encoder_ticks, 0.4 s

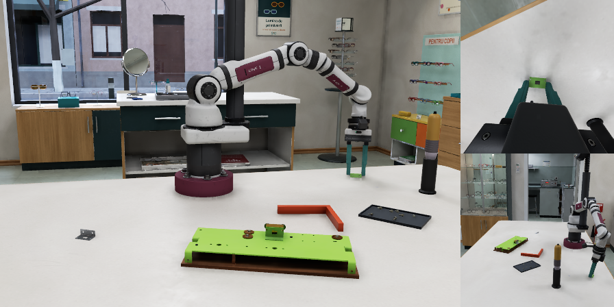R joints -99 65 60 -30 73 -72, -42 507 18, 16 -8 -98, 42 91 0, 35. Camera 1318 -231 385, -95 22 -20, 23 97 1
923,2786,2726,1708,2876,1231,35

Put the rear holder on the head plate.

923,2770,2733,1701,2887,1224,0
